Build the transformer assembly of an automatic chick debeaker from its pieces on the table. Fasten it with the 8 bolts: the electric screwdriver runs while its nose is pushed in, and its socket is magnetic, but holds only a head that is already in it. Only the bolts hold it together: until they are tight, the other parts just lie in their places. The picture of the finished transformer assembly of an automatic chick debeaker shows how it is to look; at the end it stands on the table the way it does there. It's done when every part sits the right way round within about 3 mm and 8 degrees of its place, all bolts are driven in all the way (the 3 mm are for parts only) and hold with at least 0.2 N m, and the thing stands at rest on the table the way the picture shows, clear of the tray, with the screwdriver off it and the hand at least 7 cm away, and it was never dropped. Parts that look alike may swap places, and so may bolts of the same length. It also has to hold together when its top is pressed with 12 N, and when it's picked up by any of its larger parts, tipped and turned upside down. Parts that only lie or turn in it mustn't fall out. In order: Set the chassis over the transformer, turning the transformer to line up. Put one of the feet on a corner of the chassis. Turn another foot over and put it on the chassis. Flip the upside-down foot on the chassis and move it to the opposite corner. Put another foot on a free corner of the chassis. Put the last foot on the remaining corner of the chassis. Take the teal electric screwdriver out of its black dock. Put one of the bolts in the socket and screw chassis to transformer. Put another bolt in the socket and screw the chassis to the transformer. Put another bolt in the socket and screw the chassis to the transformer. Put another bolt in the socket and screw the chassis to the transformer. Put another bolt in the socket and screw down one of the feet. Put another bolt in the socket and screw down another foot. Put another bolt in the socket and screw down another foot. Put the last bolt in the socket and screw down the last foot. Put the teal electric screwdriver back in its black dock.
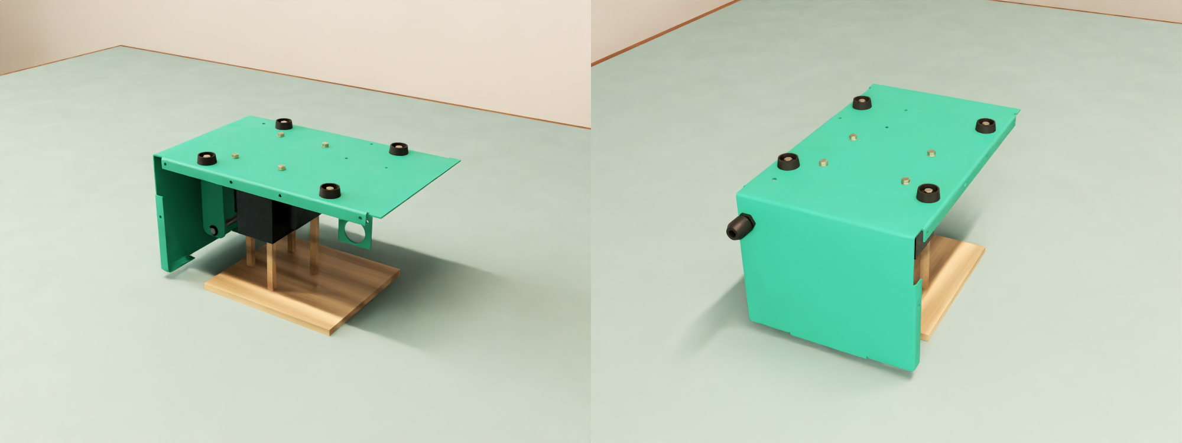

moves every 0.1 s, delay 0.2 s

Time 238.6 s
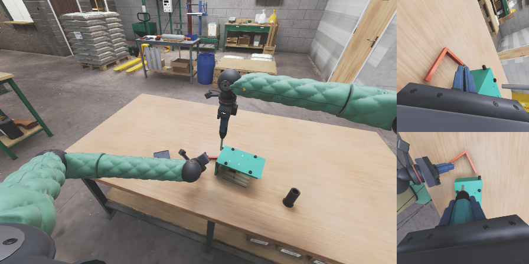C539 R525616397500600500532500595034e630556325 L507663397527548583585447504002e368618345

L534487491525514527500e536499523
R500497498 L529489495521510524500
L523492501515507517500
L516495506509504510500
L507497507504502504500
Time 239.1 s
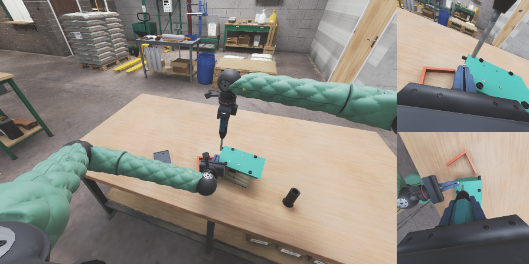C539 R525616397500600500532500595034e630556325 L523657394530525592595495470002e384617356

L504497506
hold
hold
hold
hold
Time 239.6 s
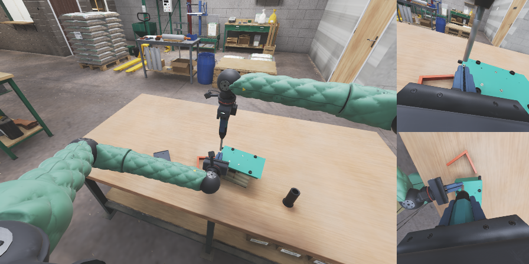C539 R525616396500600500532500595034e630556325 L525657397531523592595500469002e386616357

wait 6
L500497499
L500495500500500501500
L500493500
L500491499
L500491499
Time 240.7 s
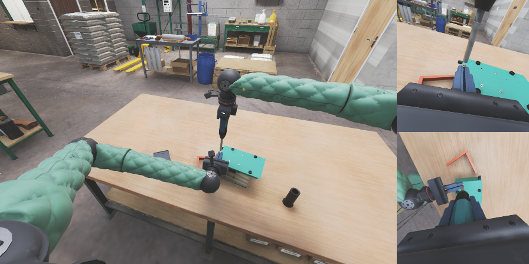C539 R525616396500600500532500595034e630556325 L525656397531524592595500468002e386616358

L500491499
L500492499501500500500
L500492499
L500493499
L500494499502500500500
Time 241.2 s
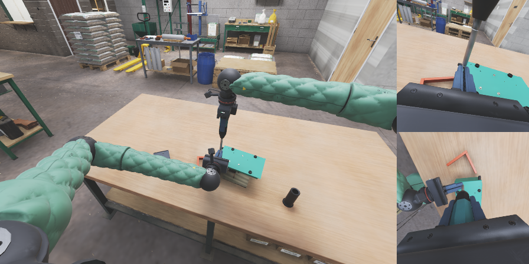C539 R525616397499600501532500595034e630555325 L525653397531524592595501468003e385614358

R501501498 L501495499506500498500
L501496500510500496500
L501496500513500495500
L501495500514500495500e506508499
L501495499511500497500
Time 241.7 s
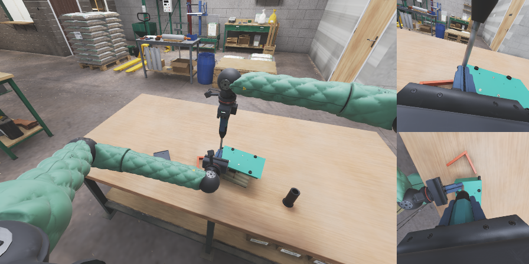C539 R525615397499600501532499595034e630555325 L525652397531513594595500468002e385617357

L501496499506500499500
hold
L501497499501500499508
L501498499
hold
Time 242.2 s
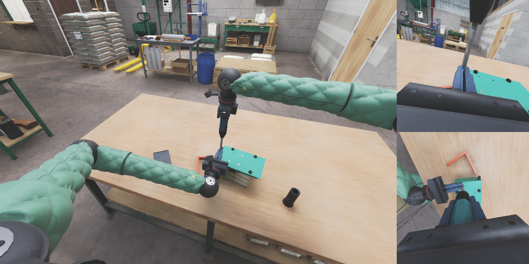C539 R525615397500600501531499595034e630555325 L525651397532503595595501468003e386618357

L500501498
L500502499
hold
L501499498
L500499498
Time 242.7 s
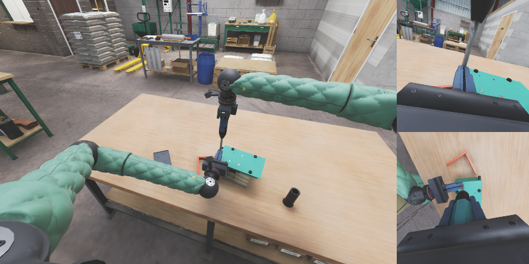C539 R525616397500600501532499595034e630555325 L525653398532502595595500468003e386618356

L500499498500499500508
hold
hold
hold
hold
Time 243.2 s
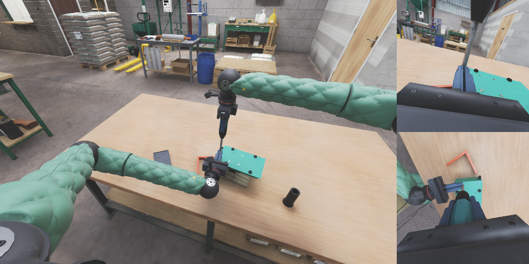C539 R525616396499600500532500595034e630556325 L525653397531502595595500469002e387619356

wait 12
L501499499500500500514
L501499499500500500509
hold
L499499496
L498499492
R503498499 L493501488498500497500
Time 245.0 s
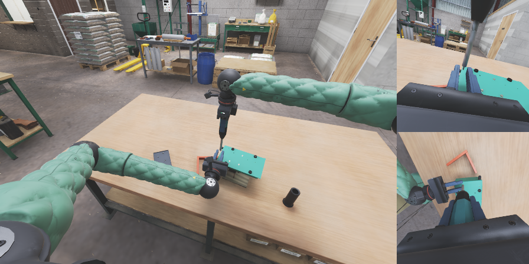C539 R525616396500600500532500595034e630556325 L525653397531502595595500469015e387619356

R506499500 L487503488494499493500
R514502501 L479506494487498486500
R521505502 L473508503479496477500e473497485
R527508504 L469511510474494471500
R529509506 L469510512473492470500
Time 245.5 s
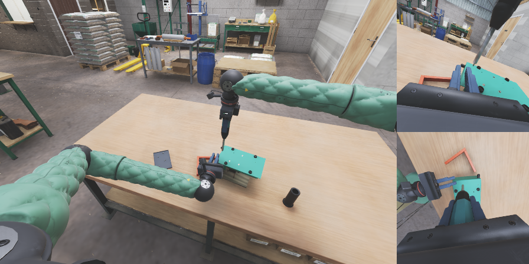C539 R530618398500600500532500595034e633557323 L516657394530514594593474474011e377620350

R528509506500501500500 L466512513471489469500
R522507504 L465512513471486469500e471491483
R516504502 L465512513472484470500
R510501501 L466511512473482472500
R505499500 L465511512472479473500
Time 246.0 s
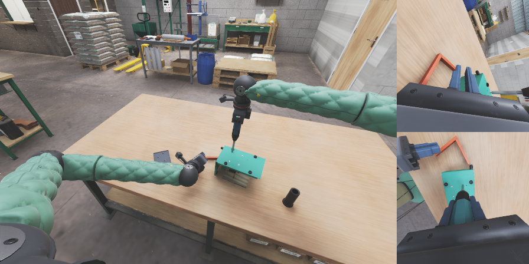C539 R542624401500600500532500595034e639560319 L498664402527544586563425519011e360616340

L466510512473478475500
L466511513474475476500e486491492
L466511513475473478500
L465511512475471479500
L465512512475469481500
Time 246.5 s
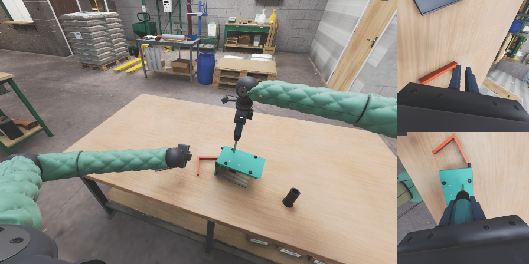C539 R544624401500600500532500595034e640560318 L479671409521571567505431572011e350611333

L466510512476468484500
L465509511476466485500
L466508511478464487500
L467508512479464490500e505502504
L465509513479462492500
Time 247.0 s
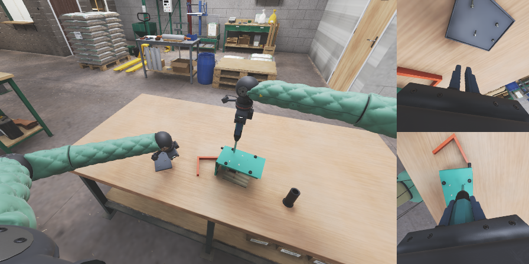C539 R544624401500600500532500595034e640560318 L461677415513590542441473576011e346609329

L465508512480461495500
L464509511480460497500
L465509511482461499500
L471509509485467500500
L479509506489475501500
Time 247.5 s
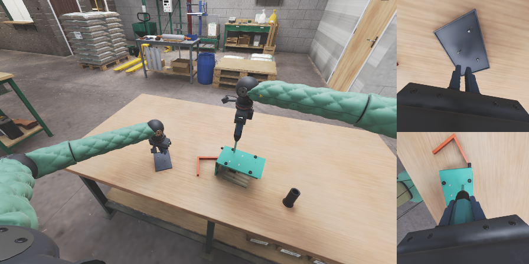C539 R544625401500600500532500595034e641560318 L442683422503599511402501520011e348611330

R501497498 L487508503493484502500
L495505501497493501500
L499502499
hold
hold
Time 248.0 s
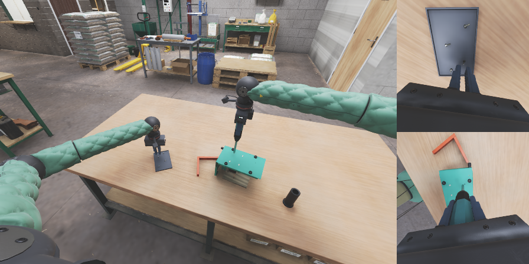C539 R544625401500600500532500595034e641560318 L435687424501600500400501494011e351614331

hold
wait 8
R501498501
R501499504
R501500505
R501501503
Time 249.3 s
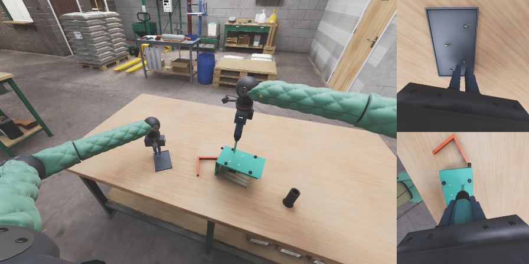C539 R544625402500600500532500595034e640560318 L435687424500600500400500494011e351614331

R501502501
R501502499
hold
hold
R501500499
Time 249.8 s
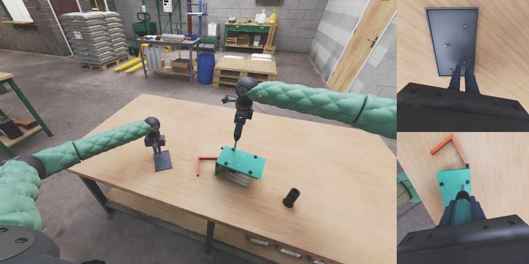C539 R544626403500600500532500595034e640561319 L435687424500600500400500494011e351614331

hold
hold
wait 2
R501498498
R501497498
R501497498
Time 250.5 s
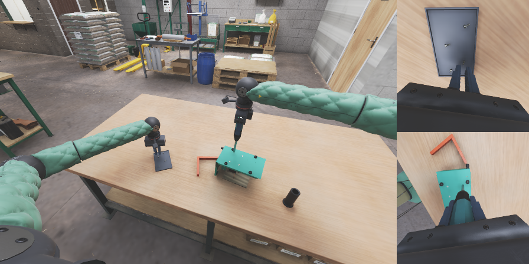C539 R544626404500600500532500595034e640561319 L435687424500600500400500494011e351614332

R500496498
R500496498 L500498499
R500498498
R500499498
R500499498
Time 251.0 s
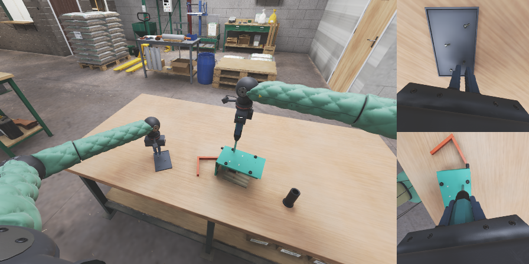C539 R544626403500600500532500595034e640561318 L435687424500600500400500494011e351614331

hold
R501498499
hold
hold
hold
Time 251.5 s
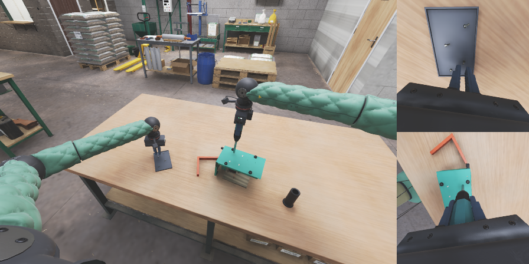C539 R544627403500600500532500595034e640561319 L435687424500600500400500494011e351614331

hold
R500499499
R500500499
R502500498
hold
R501499500
R498499501
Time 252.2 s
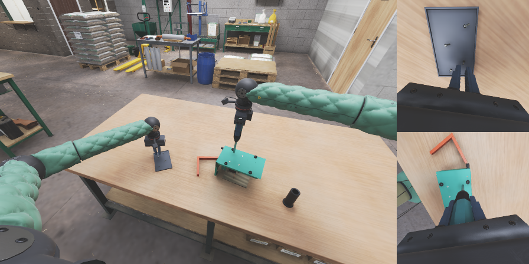C539 R544627403499600500532500595034e640562318 L435687424500600500400500494011e351614331

R498499499
R500499496
R502499497
R503499500
R500499501
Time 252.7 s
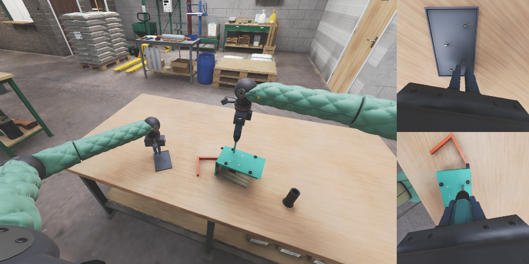C539 R544627403500600501532499595034e640562319 L435687424500600500400500494011e351614331

R497499500
hold
R498499499
hold
hold
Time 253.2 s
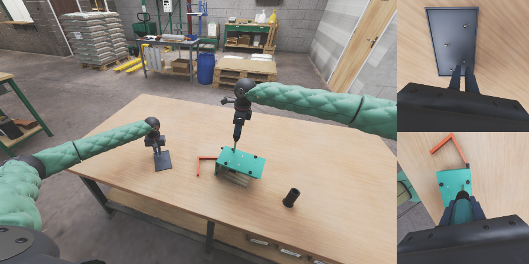C539 R544627404501600499532500595034e638561320 L435687425500600500400500494011e351614332

hold
hold
hold
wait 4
R501499498 L501499498
R503500497e500503500 L501501498
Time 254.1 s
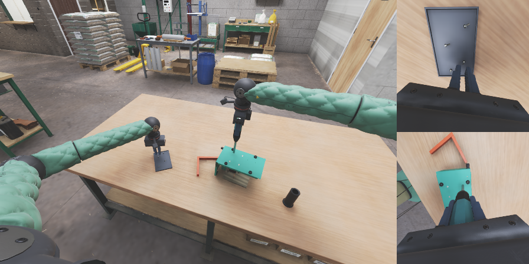C539 R544627404501600499532500595034e638561320 L435687425500600500400500494011e351614332

L501504498500501500500e506503505
R501500497 L501506498
R500501498 L500506499500501501500
R500503498 L501507499
L501504500
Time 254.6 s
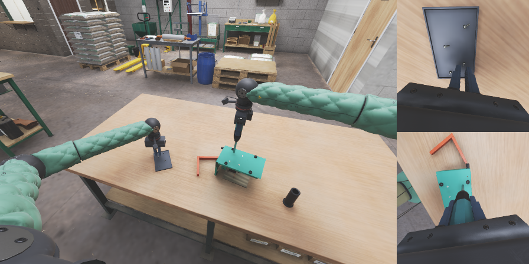C539 R544627403500600501532499595034e640561319 L436690424500600500400500495011e351614332

R501502498 L500502499
R501502498
L500499499501500500497
hold
L500499499500500500500
